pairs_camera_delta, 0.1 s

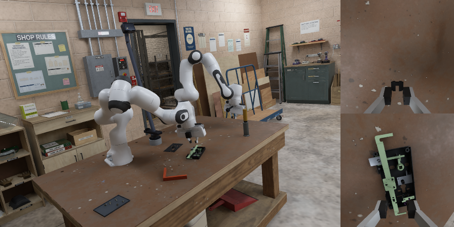R 155 187 1650, 25 94 23, 82 -8 -56, 32. L 547 31 2116, -7 98 17, -64 -17 75, 18. Camera 643, -13 -97 -21

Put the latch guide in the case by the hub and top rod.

R: position x=+8 y=-15 z=+2 rotation rx=+2.9 ry=+5.5 rz=-3.5 grip=-3 | L: position x=-47 y=+1 z=-27 rotation rx=-1.4 ry=+1.9 rz=+4.1 grip=-2
